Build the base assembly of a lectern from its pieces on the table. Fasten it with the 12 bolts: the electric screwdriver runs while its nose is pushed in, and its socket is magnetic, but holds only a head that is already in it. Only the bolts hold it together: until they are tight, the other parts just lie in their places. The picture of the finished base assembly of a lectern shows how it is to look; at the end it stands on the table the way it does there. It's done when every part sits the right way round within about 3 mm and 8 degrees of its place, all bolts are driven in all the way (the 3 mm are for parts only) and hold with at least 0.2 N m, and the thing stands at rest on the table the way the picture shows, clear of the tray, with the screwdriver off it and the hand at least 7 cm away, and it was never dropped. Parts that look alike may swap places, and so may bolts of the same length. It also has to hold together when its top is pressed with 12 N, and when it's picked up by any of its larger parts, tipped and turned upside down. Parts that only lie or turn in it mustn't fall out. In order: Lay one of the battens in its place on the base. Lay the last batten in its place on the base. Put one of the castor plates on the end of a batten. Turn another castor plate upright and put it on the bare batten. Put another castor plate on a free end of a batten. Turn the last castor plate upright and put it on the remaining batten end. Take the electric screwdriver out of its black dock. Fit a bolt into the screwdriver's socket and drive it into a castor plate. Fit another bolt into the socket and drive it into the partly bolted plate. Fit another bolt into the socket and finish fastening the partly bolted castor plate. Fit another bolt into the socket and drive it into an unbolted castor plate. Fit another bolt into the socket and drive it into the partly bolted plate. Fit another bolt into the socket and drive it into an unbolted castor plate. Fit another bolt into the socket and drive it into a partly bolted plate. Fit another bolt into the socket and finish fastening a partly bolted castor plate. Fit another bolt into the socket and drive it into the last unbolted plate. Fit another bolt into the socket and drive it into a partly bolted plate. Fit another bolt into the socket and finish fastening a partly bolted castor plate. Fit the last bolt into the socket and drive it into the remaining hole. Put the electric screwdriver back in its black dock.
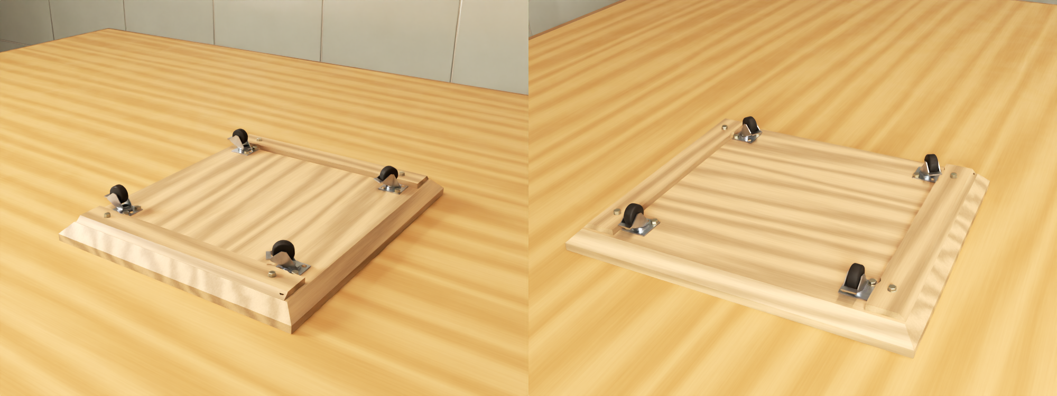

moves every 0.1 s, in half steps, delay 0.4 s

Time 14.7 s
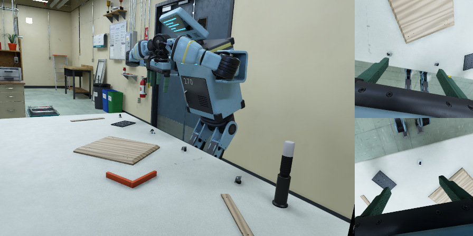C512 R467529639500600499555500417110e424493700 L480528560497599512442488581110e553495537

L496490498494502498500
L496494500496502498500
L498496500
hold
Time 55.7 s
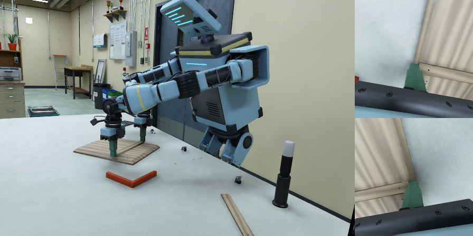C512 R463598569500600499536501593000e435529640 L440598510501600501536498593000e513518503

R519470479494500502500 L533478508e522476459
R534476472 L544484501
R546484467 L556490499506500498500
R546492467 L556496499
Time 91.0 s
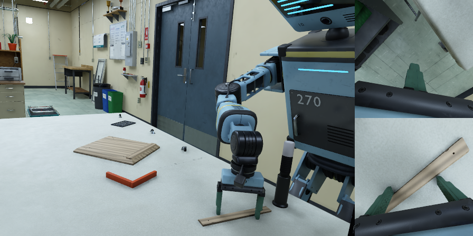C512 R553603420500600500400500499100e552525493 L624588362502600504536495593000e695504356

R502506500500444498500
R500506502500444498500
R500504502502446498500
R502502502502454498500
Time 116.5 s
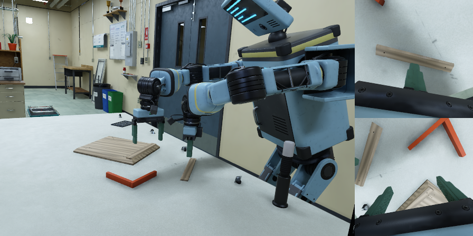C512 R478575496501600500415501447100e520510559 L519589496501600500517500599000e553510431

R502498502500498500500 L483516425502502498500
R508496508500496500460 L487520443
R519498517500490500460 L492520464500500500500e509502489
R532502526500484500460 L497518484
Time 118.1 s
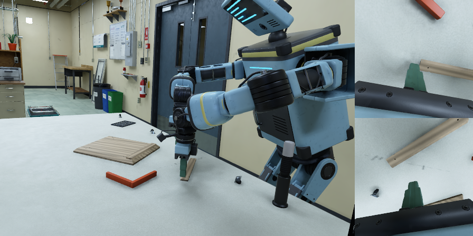C512 R512586525498600497459497409000e516513601 L514596468501600503519497598000e563512416

R527528518500488500500
R512524507500494500500
R504516504
R500510502
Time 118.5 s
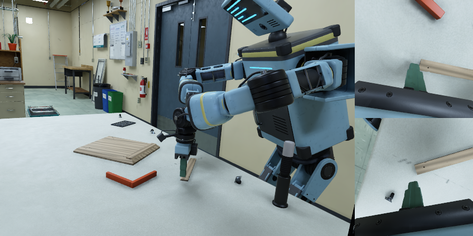C512 R524592535499600496479496402000e519516611 L514596468501600503519497598000e563512416

hold
R500502500
hold
hold
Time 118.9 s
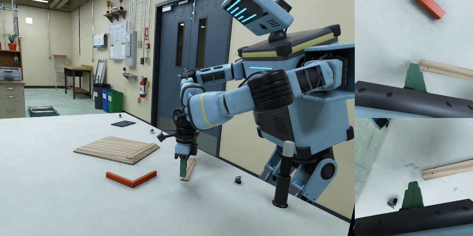C512 R526596536499600496481496402000e519518612 L514596468501600503519497598000e563512416

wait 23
R502504498 L502506500
R502510494 L502514502
R503516488e497504482 L502522502
R505522484 L502526502
R503524486 L502524502
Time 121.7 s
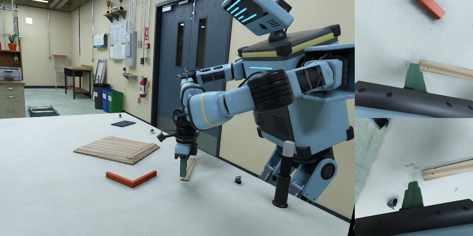C512 R526596536499600496481496402000e519519612 L514597468501600503519497598000e563512416

R502520492 L502518506
R502512494 L500506508
R500506494 L503502510
R498504492 L503500510
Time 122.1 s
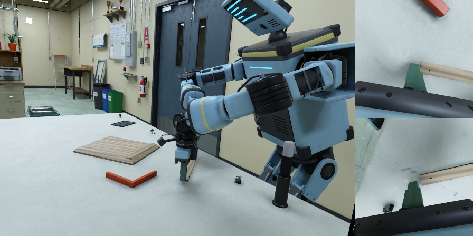C512 R527601533499600496481496402000e519521608 L514602468502600503519497598000e563515417

R497500490 L503500510
R497500488 L503500510
R497500486 L503500512
R497500482498500500500
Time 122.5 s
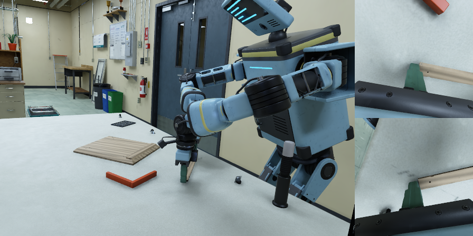C512 R527603532499600496481496402000e519522606 L515603470501600503519497598000e563515418

R497500480
L503500514
hold
hold
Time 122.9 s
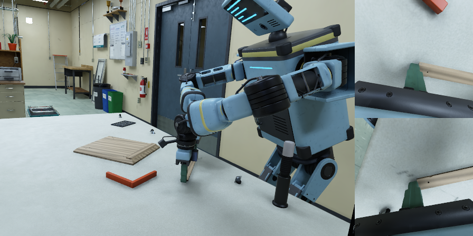C512 R527603532500600498481498402000e519522605 L515603470501600501519498598000e562515418

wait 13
R495500482 L503498514
R495494482 L503494514
R495488482 L503488514
R495476478 L501478512506502500500
R494466470494502500500 L494472506506504500500
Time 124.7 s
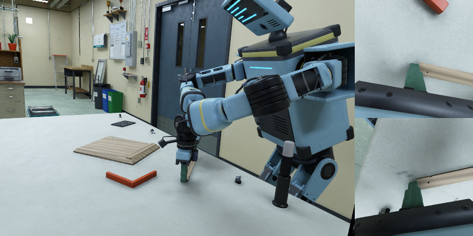C512 R527603531500600499481499402000e519522604 L515603470501600501518499598000e562515418

R491464456494506500500 L484470493506508500500
R486468441492508502500 L475472477506510498500
R479472423492510502500 L468472464506512498500e503482490
R475472413494512500500 L461476454506514500500
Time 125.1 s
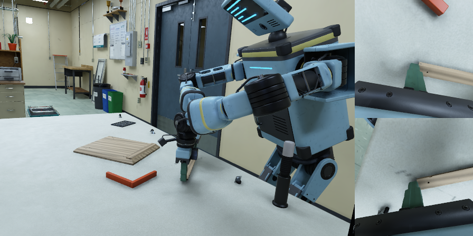C512 R526600530500600499480499402000e518520603 L514599469501600501519499598000e563513417

R474474407494514500500 L455480451506516500500
R474474407494514502500 L453480451506516500500
R475476409492514502500 L453482453506516498500
R475478411492514502500 L455486455506516498500
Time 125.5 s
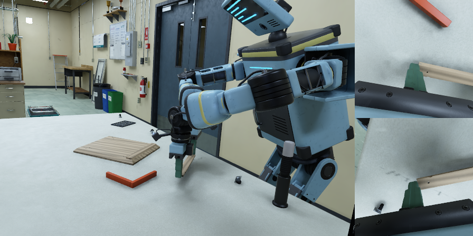C512 R524594519500600499474499404000e517519592 L507594459501600500526499597000e564510415

R475488417494512502500 L462494460506514500500
R476498427494508502500 L468504466506510500500
R480508439492506502500 L477512479506508498500
R483512455 L487518491
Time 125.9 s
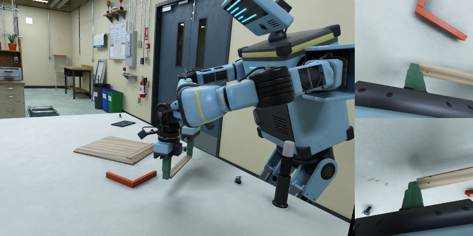C512 R519590503500600499463499407000e517519577 L496589444502600501536499593000e563509416

R484508469 L496516502
R487504477494500504500 L499512510
hold
hold
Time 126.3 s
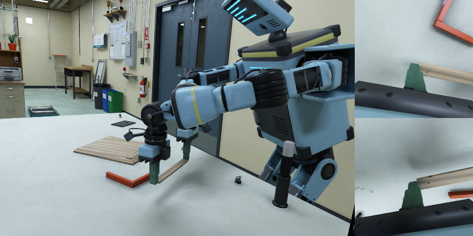C512 R516591491500600499458499409000e520520566 L490590434502600501541498591000e561512419

hold
hold
hold
hold
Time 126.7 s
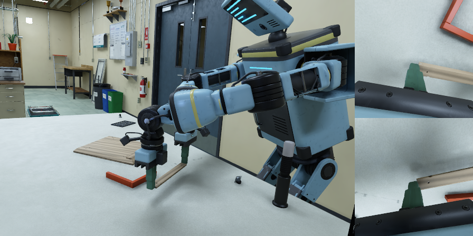C512 R515593489500600499458499409000e521521565 L488592432501600501541498591000e560513420

B501498500
B502495501
B504493501
B506490501
B507487501
B508485501
B509482502
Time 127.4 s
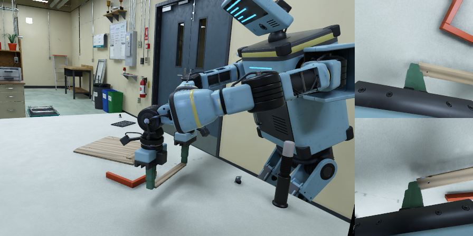C512 R514593490500600499458499409000e520521566 L488592433501600501541498591000e559513421

B510480502
B512478502
B513476502
B514473503
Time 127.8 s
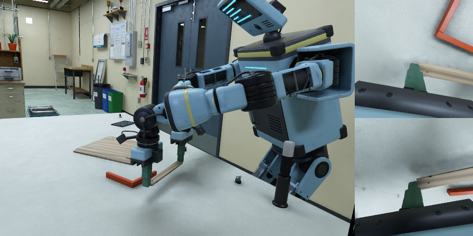C512 R510593495500600499458499409000e515521571 L483592438501600501541498591000e555513427

B515471503
B516469503
B517468503
B518467504
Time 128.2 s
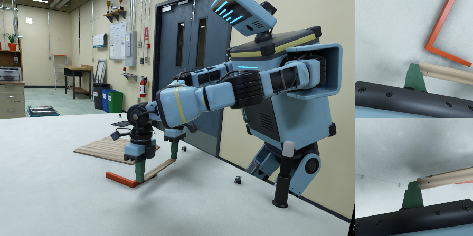C512 R502593502500600499459499409000e506521579 L477592445501600501540498591000e548513435

B519465504
B519464504
B520463504
B520462504
